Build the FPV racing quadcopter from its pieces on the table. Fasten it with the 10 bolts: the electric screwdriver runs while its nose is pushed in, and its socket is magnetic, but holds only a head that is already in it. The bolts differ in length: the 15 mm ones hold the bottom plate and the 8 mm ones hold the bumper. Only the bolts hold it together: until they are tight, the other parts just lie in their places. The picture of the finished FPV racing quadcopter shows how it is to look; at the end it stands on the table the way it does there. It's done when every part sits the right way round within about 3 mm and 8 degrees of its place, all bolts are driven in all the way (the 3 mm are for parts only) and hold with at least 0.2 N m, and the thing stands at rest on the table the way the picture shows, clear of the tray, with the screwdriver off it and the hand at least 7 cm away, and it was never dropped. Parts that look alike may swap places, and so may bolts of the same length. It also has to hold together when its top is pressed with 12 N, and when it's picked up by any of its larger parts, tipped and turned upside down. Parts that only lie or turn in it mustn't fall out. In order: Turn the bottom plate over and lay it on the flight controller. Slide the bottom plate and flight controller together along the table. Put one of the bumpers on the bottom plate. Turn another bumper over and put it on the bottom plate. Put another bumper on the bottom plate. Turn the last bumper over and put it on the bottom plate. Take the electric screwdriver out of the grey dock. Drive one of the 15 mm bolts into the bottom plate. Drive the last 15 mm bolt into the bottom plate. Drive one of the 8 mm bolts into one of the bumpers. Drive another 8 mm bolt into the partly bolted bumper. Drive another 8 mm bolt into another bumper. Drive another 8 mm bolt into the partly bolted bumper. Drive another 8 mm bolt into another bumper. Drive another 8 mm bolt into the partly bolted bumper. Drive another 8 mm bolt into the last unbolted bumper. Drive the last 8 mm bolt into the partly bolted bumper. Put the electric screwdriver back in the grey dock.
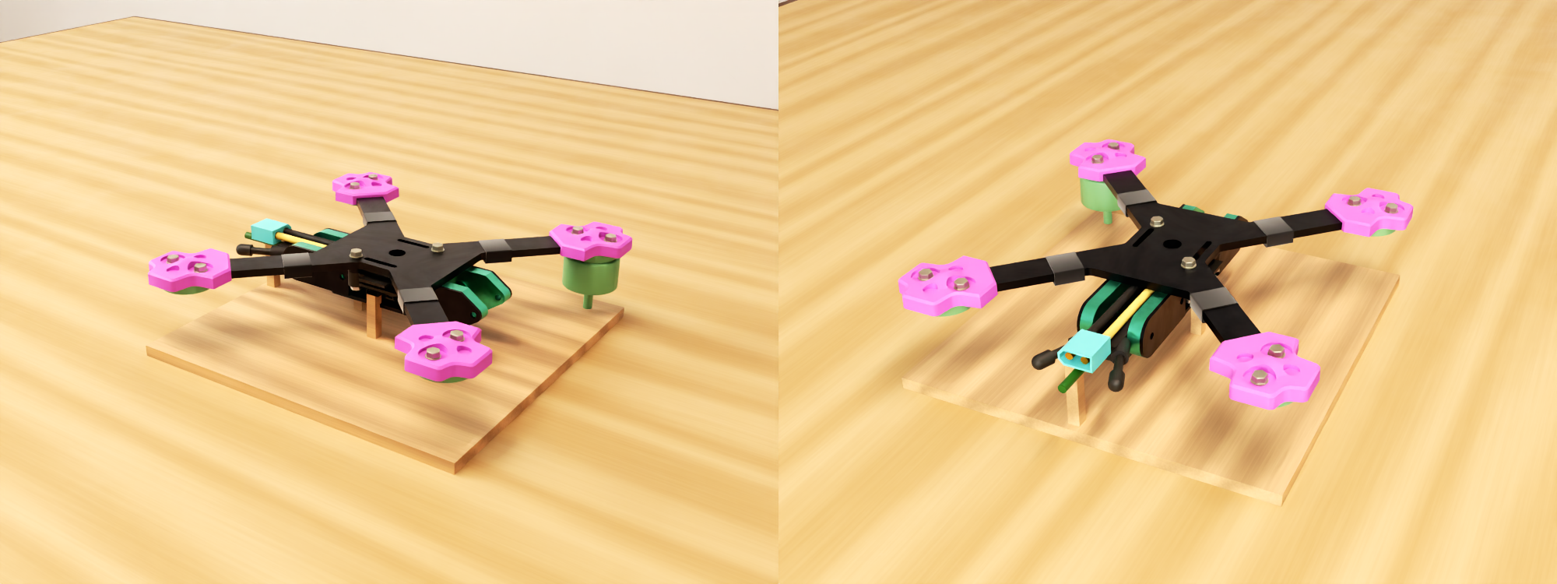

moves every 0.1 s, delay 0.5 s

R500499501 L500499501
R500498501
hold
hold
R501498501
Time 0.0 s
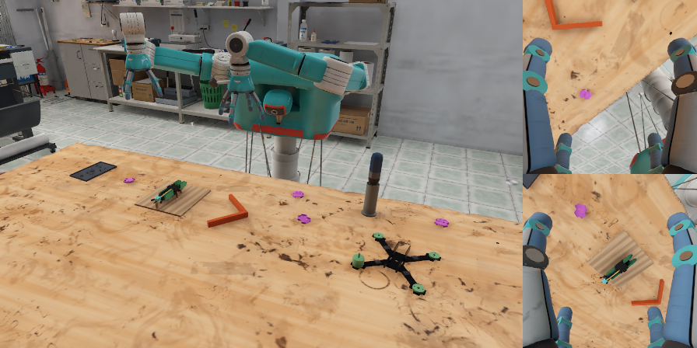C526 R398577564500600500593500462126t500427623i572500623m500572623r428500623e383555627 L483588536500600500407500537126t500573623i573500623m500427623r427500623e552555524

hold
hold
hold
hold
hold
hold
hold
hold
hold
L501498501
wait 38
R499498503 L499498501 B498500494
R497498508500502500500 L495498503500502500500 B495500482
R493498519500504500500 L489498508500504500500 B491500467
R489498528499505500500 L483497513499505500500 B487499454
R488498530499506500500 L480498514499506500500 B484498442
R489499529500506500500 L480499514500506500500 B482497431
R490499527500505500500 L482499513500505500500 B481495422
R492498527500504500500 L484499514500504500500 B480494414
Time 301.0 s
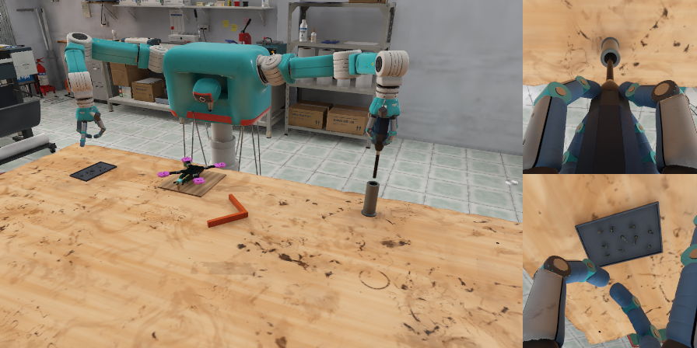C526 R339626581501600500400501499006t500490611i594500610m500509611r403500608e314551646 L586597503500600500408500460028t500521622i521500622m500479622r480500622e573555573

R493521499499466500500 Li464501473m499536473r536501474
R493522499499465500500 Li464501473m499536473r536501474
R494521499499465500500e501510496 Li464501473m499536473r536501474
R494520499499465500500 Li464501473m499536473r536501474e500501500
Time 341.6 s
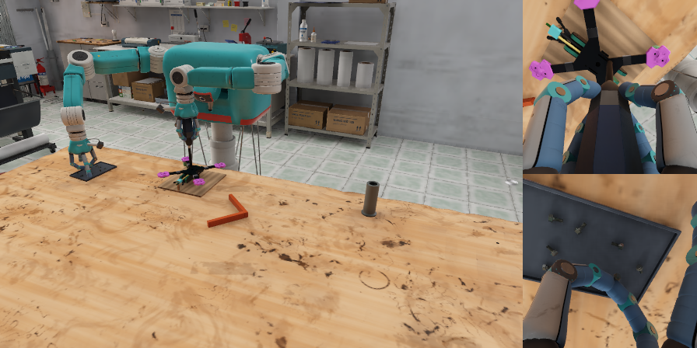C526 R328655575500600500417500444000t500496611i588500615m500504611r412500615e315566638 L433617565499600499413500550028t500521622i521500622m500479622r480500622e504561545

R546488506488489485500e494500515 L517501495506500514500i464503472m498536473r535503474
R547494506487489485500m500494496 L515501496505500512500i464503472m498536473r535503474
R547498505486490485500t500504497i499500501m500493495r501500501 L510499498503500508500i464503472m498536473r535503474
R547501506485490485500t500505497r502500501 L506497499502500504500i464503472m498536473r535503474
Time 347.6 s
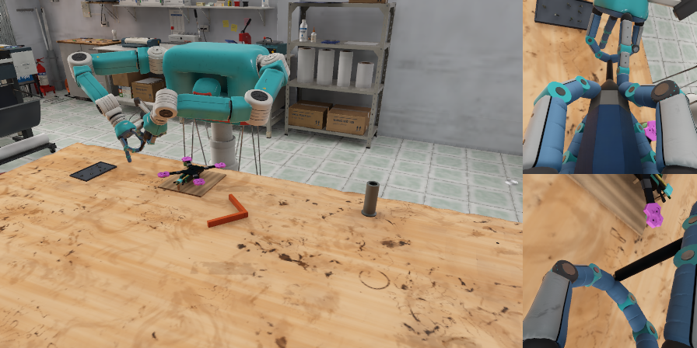C526 R384637575557574464447500415000t500496612i588500615m500504612r412500615e311570647 L400614557450567555485431571028t500521622i521500622m500479622r480500622e496586549

R502497500 Li464503472m498536473r535503474
Li464503472m498536473r535503474
Li464503472m498536473r535503474
Li464503472m498536473r535503474
Li464503472m498536473r535503474
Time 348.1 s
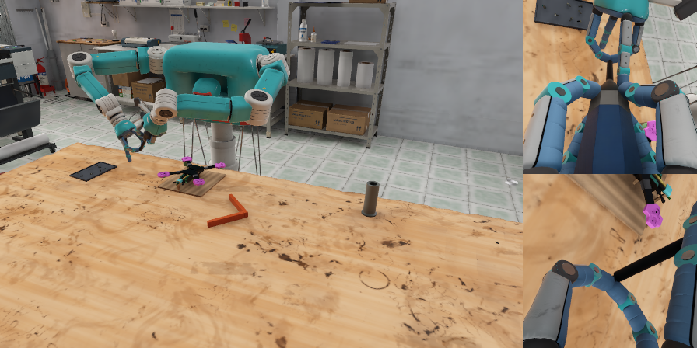C526 R384637575557574464447500415000t500496612i589500615m500504612r412500615e311570647 L400614557450567555485431571028t500521622i521500622m500479622r480500622e496586549

Li464503472m498536473r535503474
Rm500494496 Li464503472m498536473r535503474
R501499501 Li464503472m498536473r535503474
Li464503472m498536473r535503474
Li464503472m498536473r535503474
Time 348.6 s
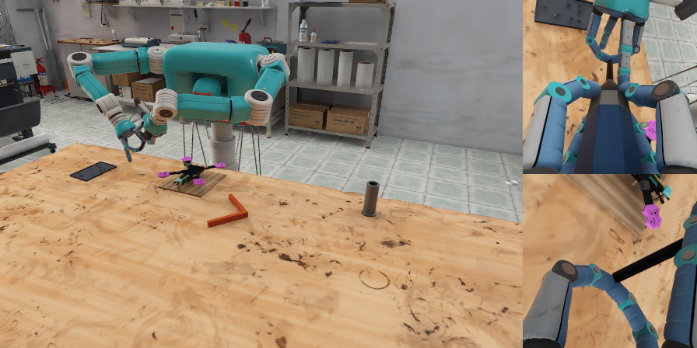C526 R384636575557574464447500415000t500496611i589500615m500504611r412500615e311570647 L400614557450567555485431571028t500521622i521500622m500479622r480500622e496586549

R500499501 Li464503472m498536473r535503474
Li464503472m498536473r535503474
Li464503472m498536473r535503474
Rr499500500 Li464503472m498536473r535503474
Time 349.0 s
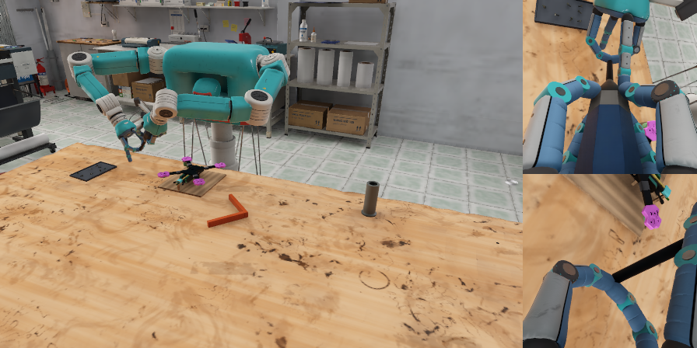C526 R384636575557574464447500415000t500496611i589500615m500503610r412500615e311570647 L400614557450567555485431571028t500520622i521500622m500479622r480500622e496586549

Ri503500497r498500499 L500498502i464503472m498536473r535503474
Li464503472m498536473r535503474
Ri504500497r499500499 L500498503i464503472m498536473r535503474
L501498502506491492500i464503472m498536473r535503474
L501498502516477481500i464503472m498536473r535503474
L500498502523468474500i464503472m498536473r535503474
L500498501525465471500i464503472m498536473r535503474
